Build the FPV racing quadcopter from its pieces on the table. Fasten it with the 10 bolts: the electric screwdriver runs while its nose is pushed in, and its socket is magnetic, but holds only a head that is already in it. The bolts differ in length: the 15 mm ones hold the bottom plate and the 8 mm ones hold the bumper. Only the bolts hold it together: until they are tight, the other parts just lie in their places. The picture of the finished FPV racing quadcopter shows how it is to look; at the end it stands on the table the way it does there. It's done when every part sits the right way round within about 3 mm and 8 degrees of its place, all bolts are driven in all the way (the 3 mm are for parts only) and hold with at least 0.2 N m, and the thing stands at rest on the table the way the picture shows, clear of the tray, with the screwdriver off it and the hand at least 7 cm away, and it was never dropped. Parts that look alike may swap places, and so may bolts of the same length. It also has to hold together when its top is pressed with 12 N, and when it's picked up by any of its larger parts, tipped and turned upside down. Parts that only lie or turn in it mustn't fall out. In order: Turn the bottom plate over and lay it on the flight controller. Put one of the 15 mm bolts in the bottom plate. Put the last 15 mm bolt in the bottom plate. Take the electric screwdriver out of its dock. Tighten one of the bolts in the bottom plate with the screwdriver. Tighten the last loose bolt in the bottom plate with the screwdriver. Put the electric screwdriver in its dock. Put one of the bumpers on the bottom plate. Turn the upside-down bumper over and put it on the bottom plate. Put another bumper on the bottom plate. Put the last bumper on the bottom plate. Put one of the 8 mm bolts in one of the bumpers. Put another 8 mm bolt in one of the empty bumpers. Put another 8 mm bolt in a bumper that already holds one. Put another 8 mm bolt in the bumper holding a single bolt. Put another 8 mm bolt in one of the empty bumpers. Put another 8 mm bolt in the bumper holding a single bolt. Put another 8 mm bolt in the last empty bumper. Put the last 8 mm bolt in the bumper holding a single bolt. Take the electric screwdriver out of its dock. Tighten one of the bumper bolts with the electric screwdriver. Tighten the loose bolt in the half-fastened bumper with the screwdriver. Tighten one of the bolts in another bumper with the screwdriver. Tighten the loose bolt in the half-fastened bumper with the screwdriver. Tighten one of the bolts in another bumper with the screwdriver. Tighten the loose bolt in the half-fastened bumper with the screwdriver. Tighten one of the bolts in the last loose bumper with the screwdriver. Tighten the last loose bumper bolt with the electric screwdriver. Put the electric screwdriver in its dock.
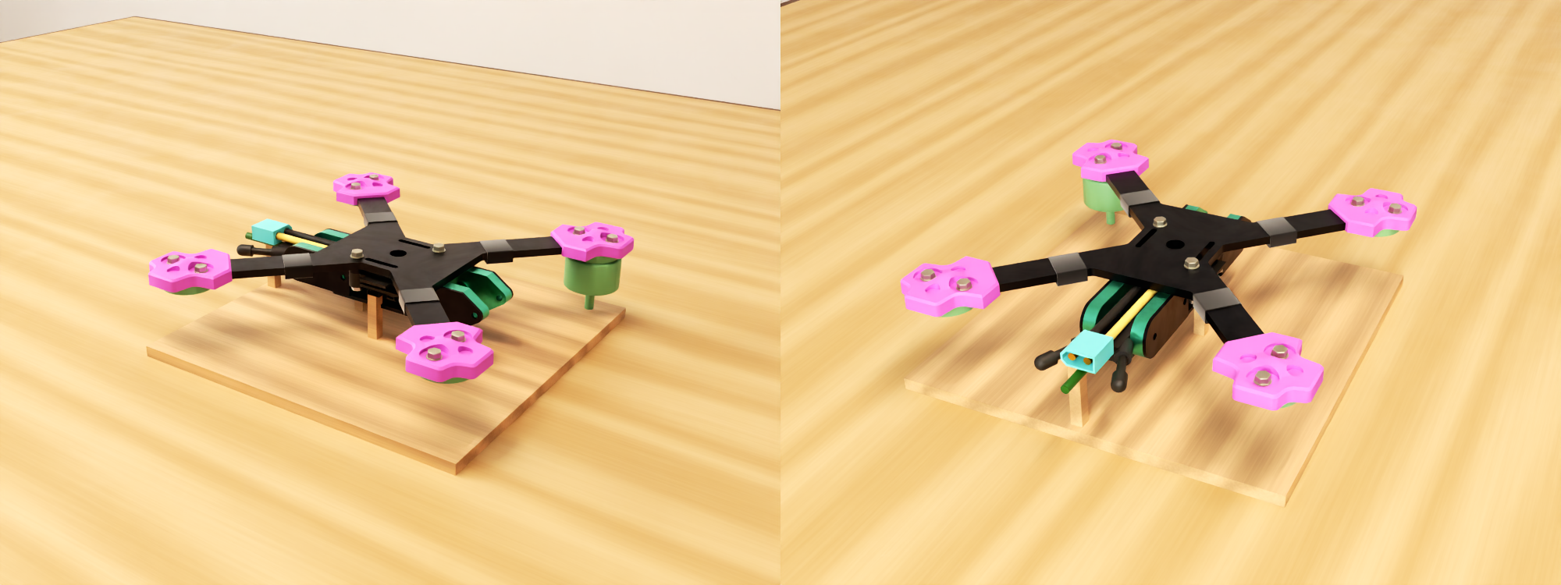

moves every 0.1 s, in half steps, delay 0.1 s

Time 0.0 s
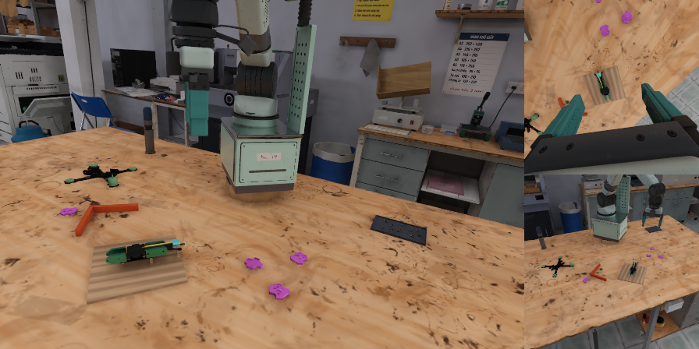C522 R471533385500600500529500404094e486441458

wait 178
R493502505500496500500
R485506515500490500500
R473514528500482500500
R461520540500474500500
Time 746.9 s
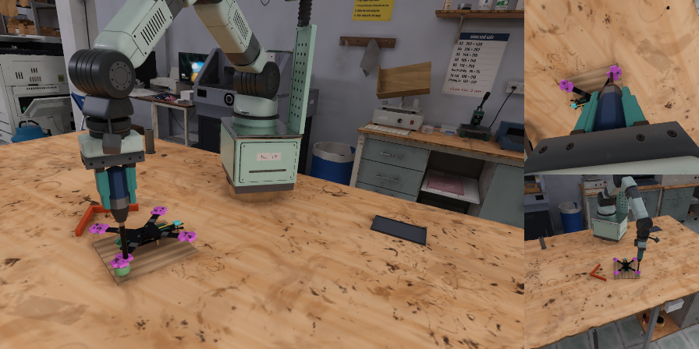C522 R435571379499600501420500440034e462465440

hold
hold
hold
hold
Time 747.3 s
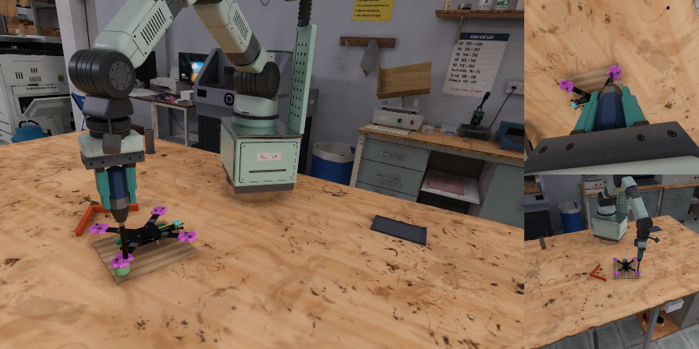C522 R435571379499600501420500440034e462465440

hold
hold
hold
hold
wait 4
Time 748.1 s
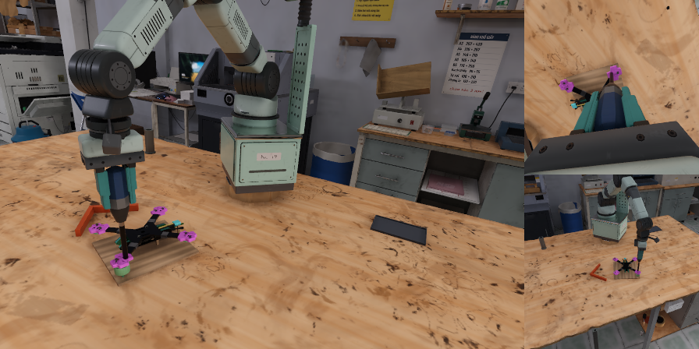C522 R435571379499600501420500440034e462465440

hold
hold
hold
hold
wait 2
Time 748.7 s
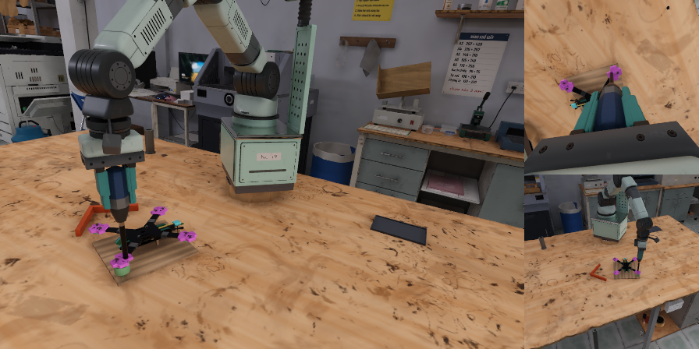C522 R435571379499600501420500440034e462465440

hold
hold
hold
hold
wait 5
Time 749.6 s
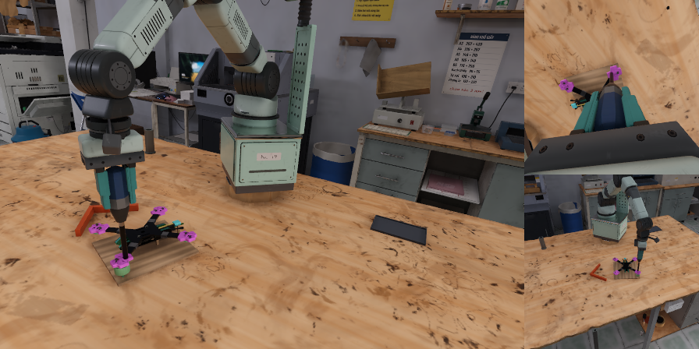C522 R435571379499600501420500440034e462465440

R500506500
R496506503497500496500
R491504506494500491500
R482506510491502484500
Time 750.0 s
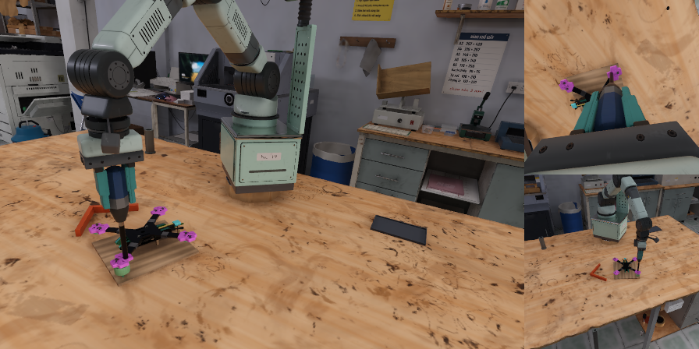C522 R434571379501600500420501440034e461465440

R476506511489502478500
R472506514487500474500
R474508513487500476500
R475510515487500476500
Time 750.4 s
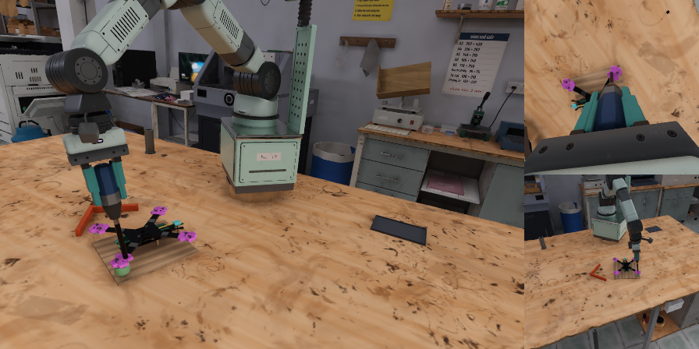C522 R429571382519598491421510440034e447467447

R474510513487500474500
R474512513487500474500
R476514513487502474500
R480510510490500480500
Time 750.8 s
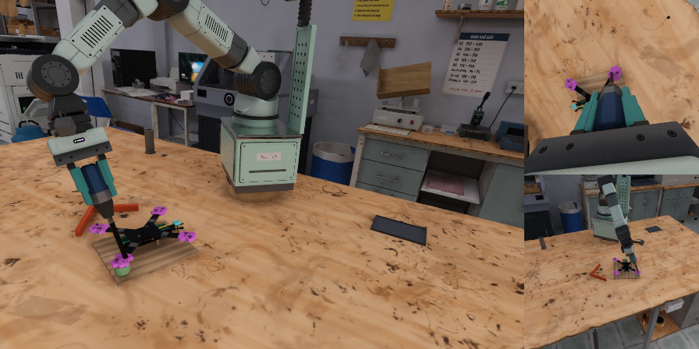C522 R424572384535592483423518438034e438471452

R487506507493500485500
R494502501496500493500
R498496500
R500490500
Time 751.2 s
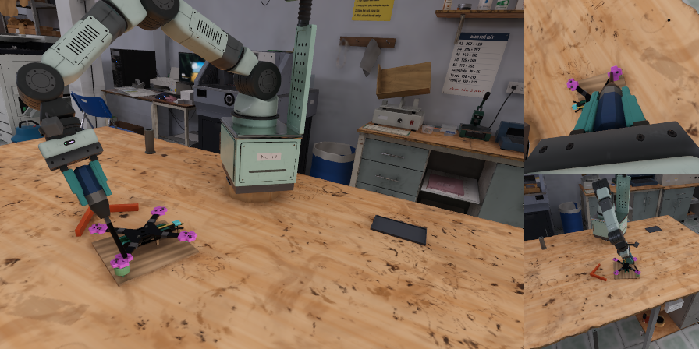C522 R421574385543588480425522438034e431477456

R500484500500500500500
R503478495503500505500
R508472490507500515500
R513470485511500522500
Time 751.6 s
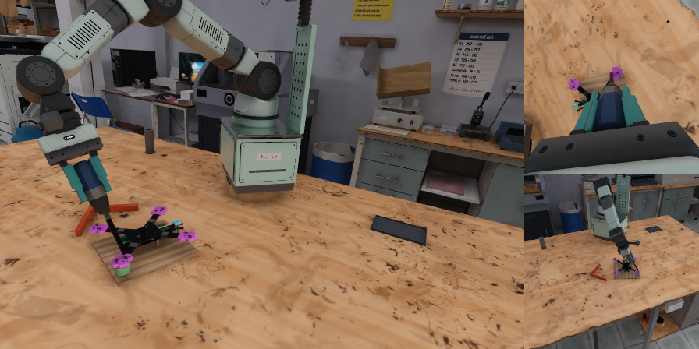C522 R422570385541589481424521438034e433475456

R519472484514500528500
R523478481515500532500
R522482479515500532500
R523492481515500532500
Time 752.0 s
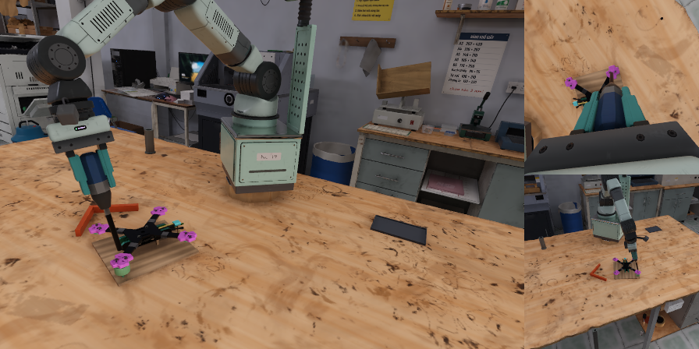C522 R426565381519598491421510440034e448466449

R521496482514500530500
R517502484511500524500
R510502490508500519500
R507502495
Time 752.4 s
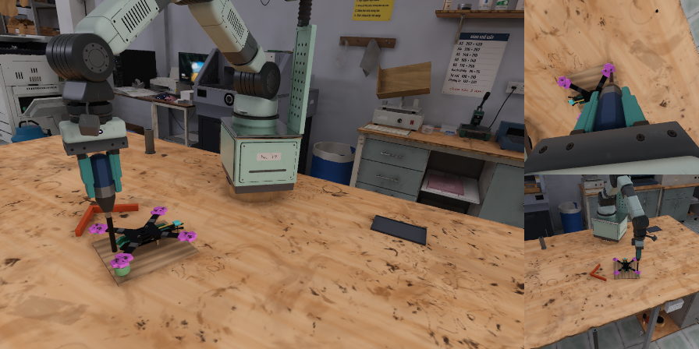C522 R429566378502600498420501440034e457464443

R504500497503500504500
R500498500
hold
hold
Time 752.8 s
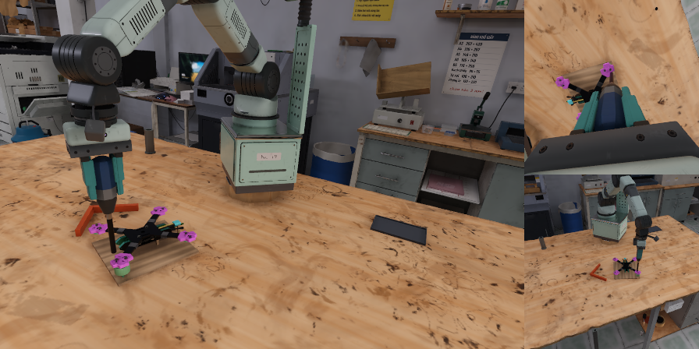C522 R430566378499600500420500440034e460464441

hold
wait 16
R500500502498500500500
R504502507490500502500
R507504515482500502500
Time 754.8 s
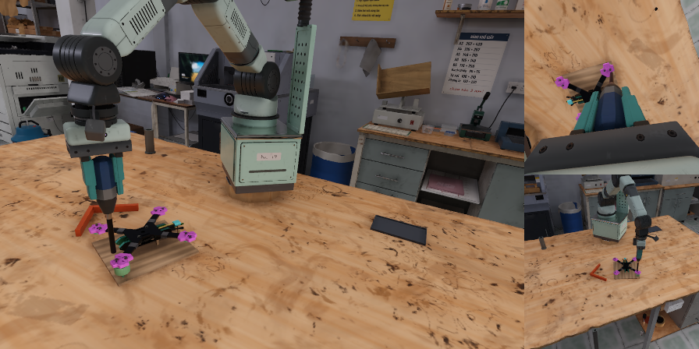C522 R430566378499600499420499440034e460464441

R509506525474500503500e491456547
R510508531470500504500
R510510531470500504500
R509510523478500504500
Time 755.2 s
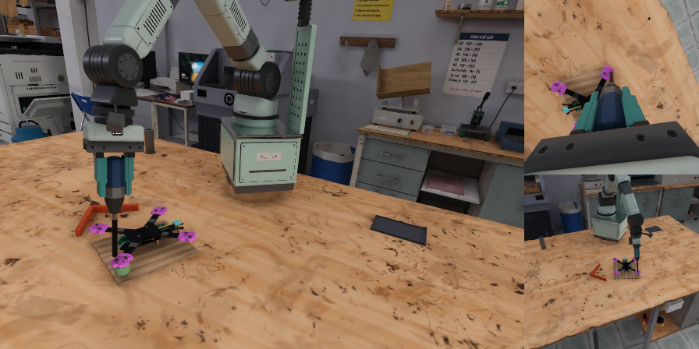C522 R432568383496597478420484442034e458455452

R504512511
R502510502496500501500
R500510498
R498510498
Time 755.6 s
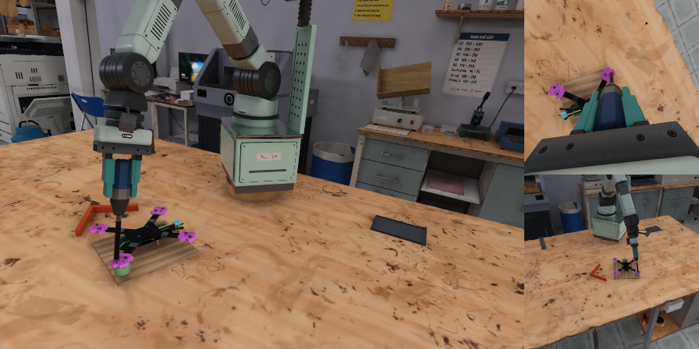C522 R433570385496596473420480443034e457454453

R498510498500500500500
R497508496502500500500
R498506492506500499500
R499502486512500500500
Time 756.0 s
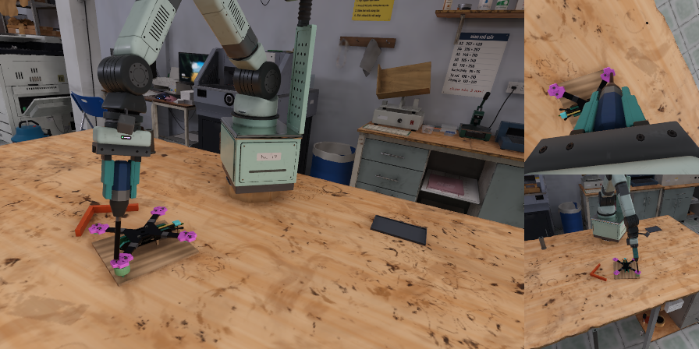C522 R432571384496596474420481443034e457455452

R498502480520500498500
R498500472526500497500
R498502472525500495500
R499504474524500495500
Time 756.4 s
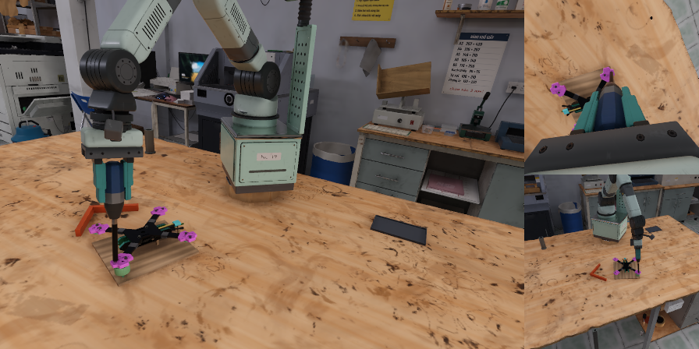C522 R432570379498599490420492441034e459461444

R500506478518500496500
R499508486512500498500
R501508494506500499500
hold
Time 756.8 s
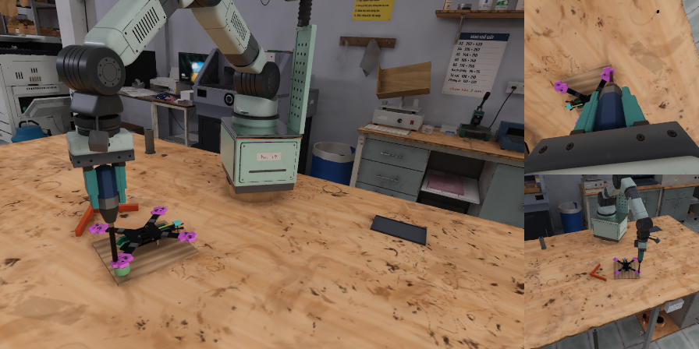C522 R431570376499600500420499440034e460467439

hold
hold
hold
hold
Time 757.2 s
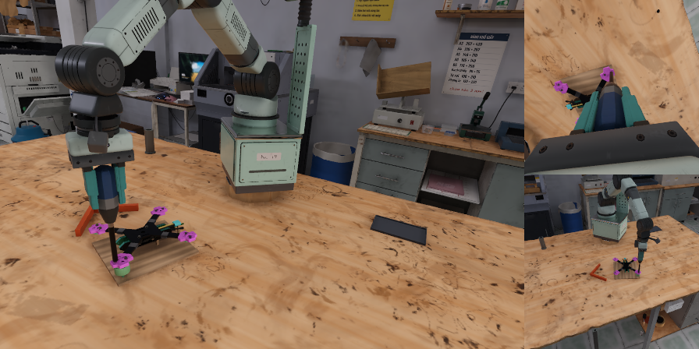C522 R431570376499600500420499440034e460467439

hold
hold
hold
hold
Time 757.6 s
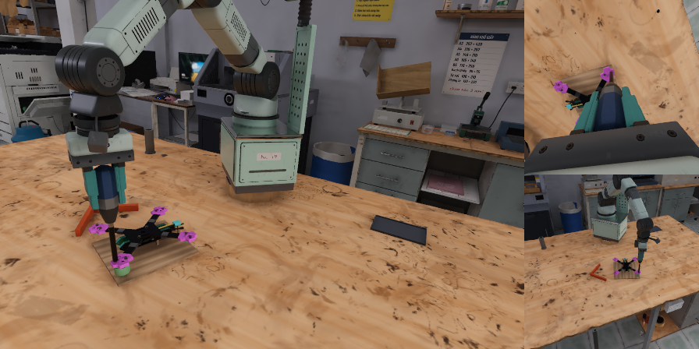C522 R431570376499600500420499440034e460467439

hold
hold
hold
hold
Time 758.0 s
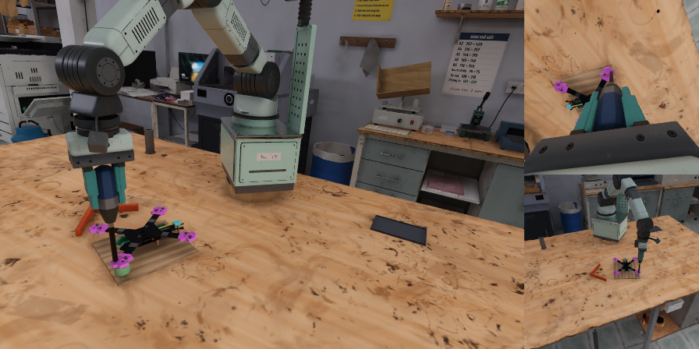C522 R431570376499600500420499440034e460467439

hold
hold
hold
hold
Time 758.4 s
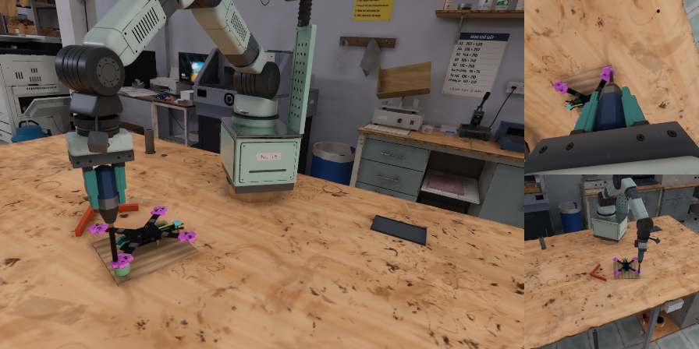C522 R431570376499600500420499440034e460467439

hold
hold
hold
hold
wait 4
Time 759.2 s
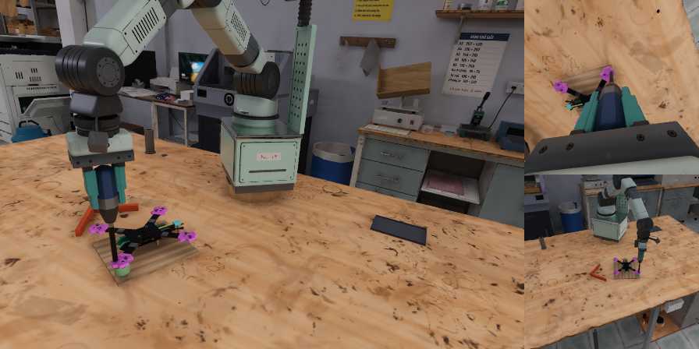C522 R431570376499600500420499440034e460467439

R504508499500500500500
R507506496503500504500
R515506493506500511500
R521506492509500516500
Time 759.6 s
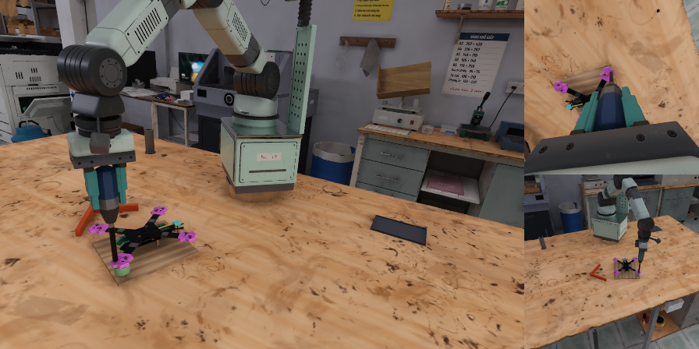C522 R432570375496600502420498440034e461467438

R526506489510500520500
R526508489511500522500
R528508488513500524500
R526508489513500524500
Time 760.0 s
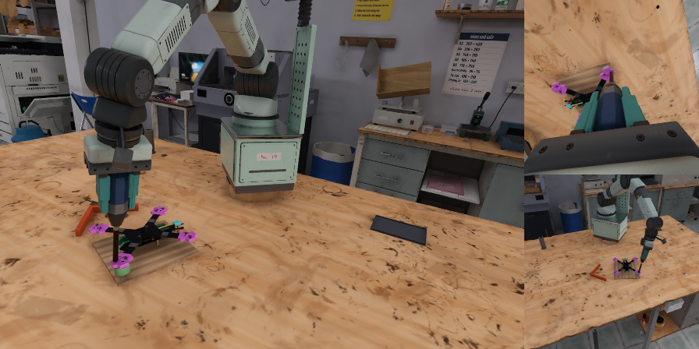C522 R438570372478597510421488440034e475469431

R524510489513500524500
R526512489513500524500
R524512489513500522500
R520510490510500518500
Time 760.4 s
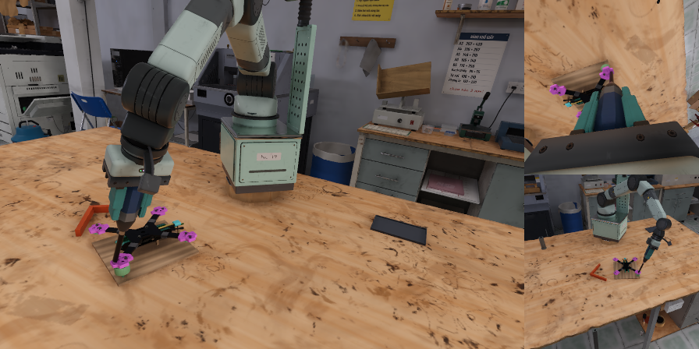C522 R442571370464591518423481439034e483473427

R513506493507500513500
R507500495
R502496498500500502500
R502490498
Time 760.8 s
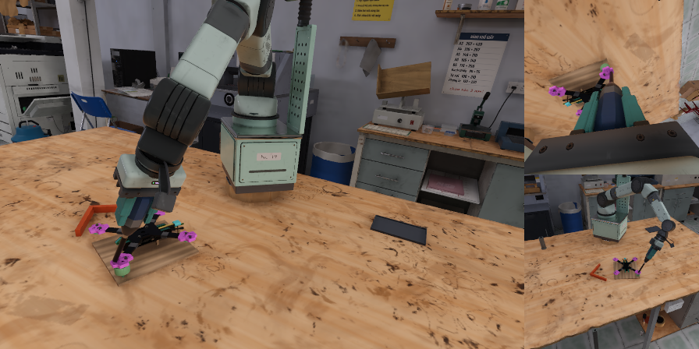C522 R445573369456587521425478438034e489478424

R500486500500500498500
R495480503497500495500
R485480509493500487500
R475482515489500478500
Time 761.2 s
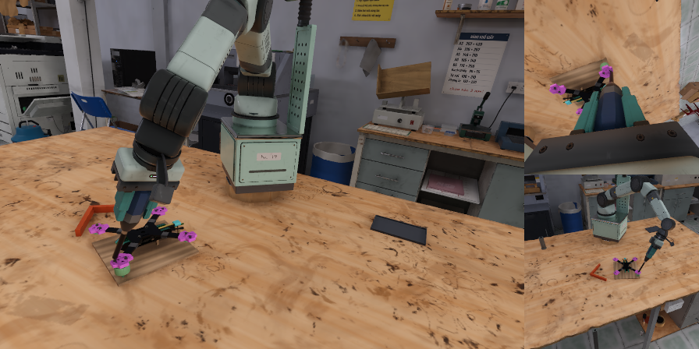C522 R444570369460590519424480438034e487474426

R466484521486500470500
R460486526483500467500
R460486526483500465500
R458488525483500467500
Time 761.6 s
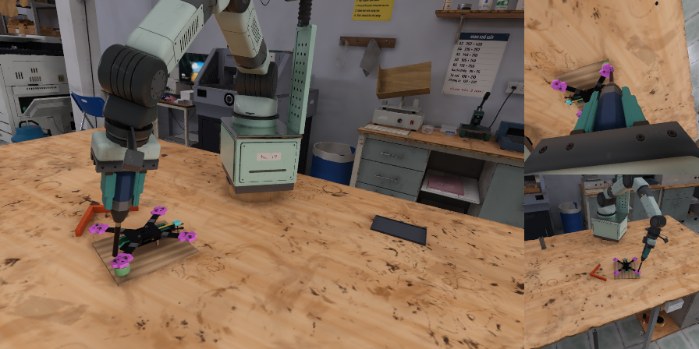C522 R436567374482598509421491440034e472466434

R464492522486500470500
R473494516489500478500
R484496509493500485500
hold
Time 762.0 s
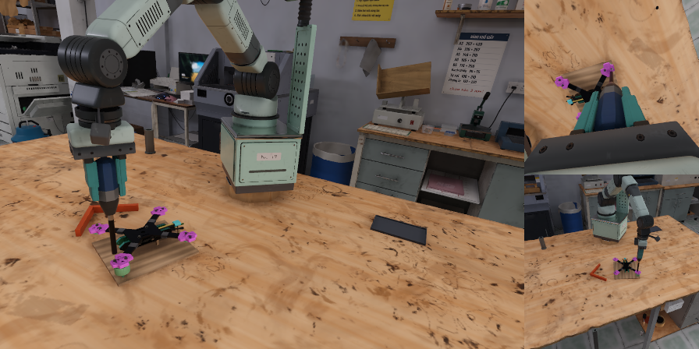C522 R431566377498600501420499440034e462464440

hold
hold
hold
hold
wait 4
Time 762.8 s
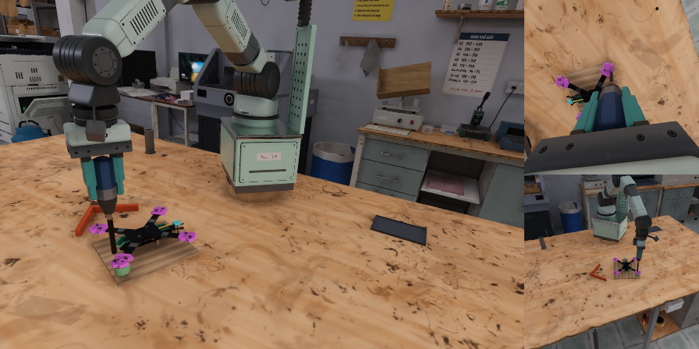C522 R430566378499600500420500440034e460464441

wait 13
R496500499501500496500
R489500494502500489500
R480504490504500481500
R472506483505500473500
R468510484506500470500
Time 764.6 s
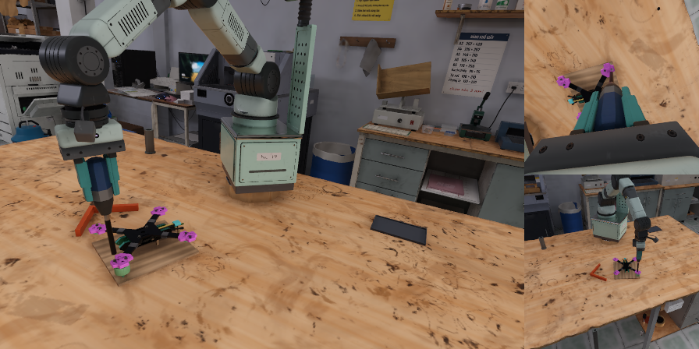C522 R427567376509600503420509440034e453472439

R473514485507500472500
R480514490504500481500
R491512496502500489500
R498508500
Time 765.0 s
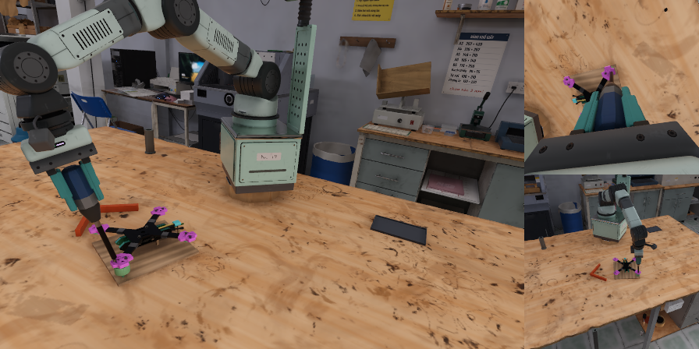C522 R423569374525597506423524441034e446484437

R502508502500500500500
R504506501
R502504500
R504504499498500502500
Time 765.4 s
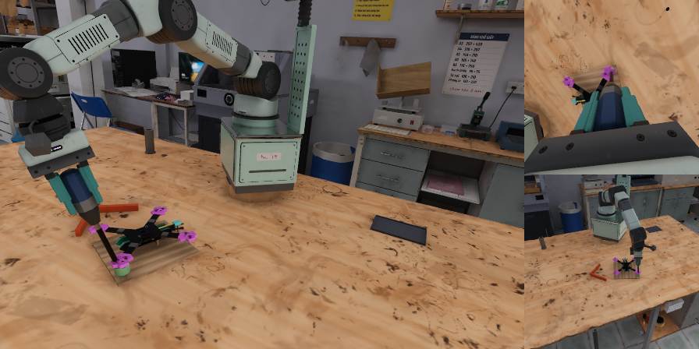C522 R423571374526596506423525441034e445485437

R509502502497500507500
R517500503497500515500
R523500504496500519500
R528500507495500524500
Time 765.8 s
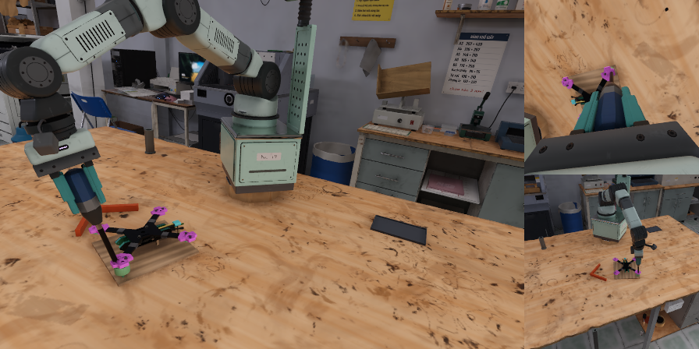C522 R425571374519598505422518440034e450478437

R528500509493500524500
R526500509494500522500e536454509
R520502506495500517500
R513504504498502511500
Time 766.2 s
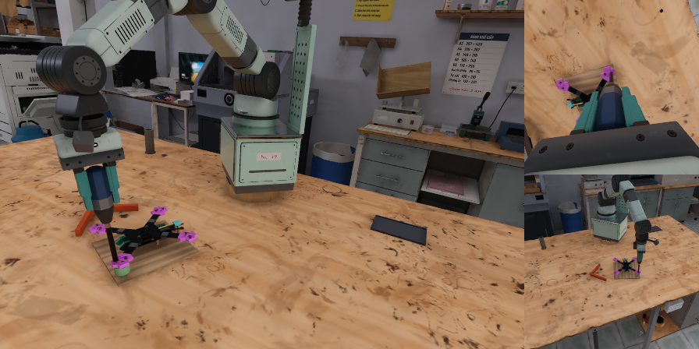C522 R430570376505600501420504440034e457469439

hold
R502506502500500500500
hold
hold
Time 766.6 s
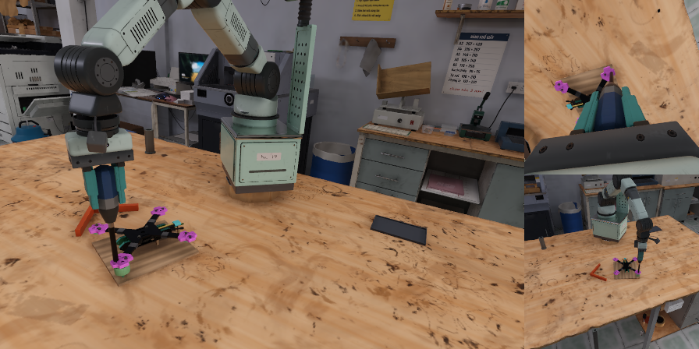C522 R431570376499600500420499440034e460467439

hold
R500506500
hold
R500504500500500500500
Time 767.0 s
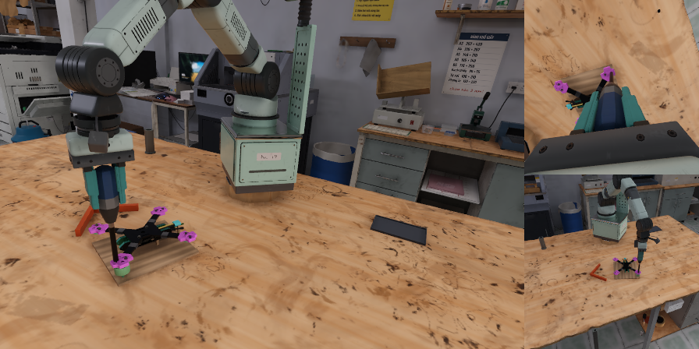C522 R431570376500600500420500440034e460467439

hold
hold
hold
hold
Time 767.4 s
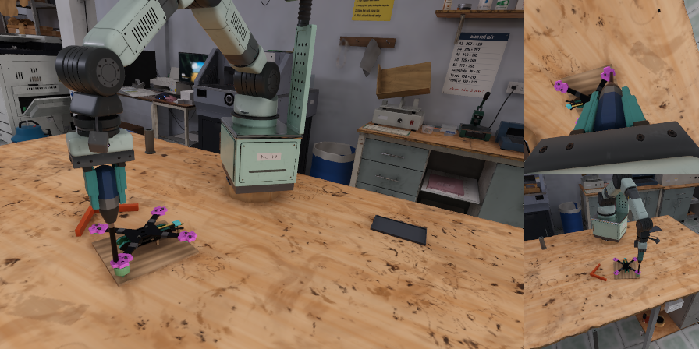C522 R431570376499600500420499440034e460467439

R500506500
hold
R500508500
hold
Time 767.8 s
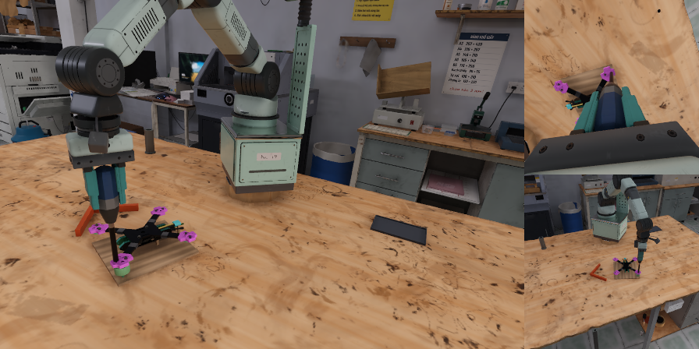C522 R431570376499600500420499440034e460467439

hold
hold
hold
R500508500
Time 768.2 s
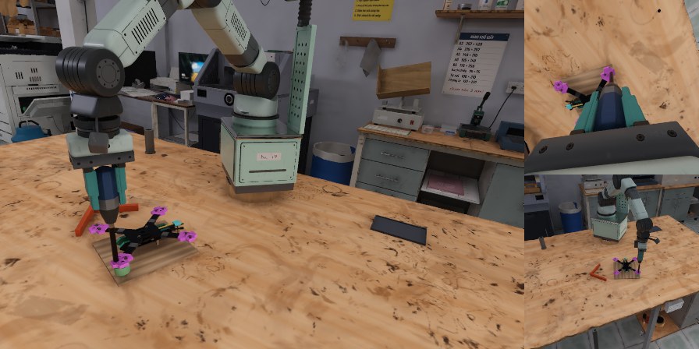C522 R431570376499600500420499440034e460467439

hold
hold
hold
hold
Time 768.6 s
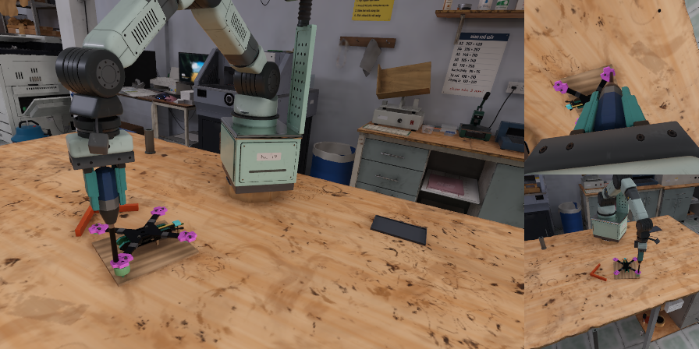C522 R431570376499600500420499440034e460467439

R498508500
hold
hold
R500508500
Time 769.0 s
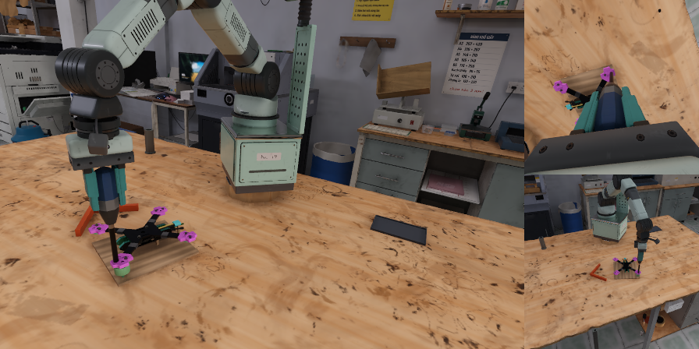C522 R431571376500600500420500440034e460467439

hold
hold
hold
hold
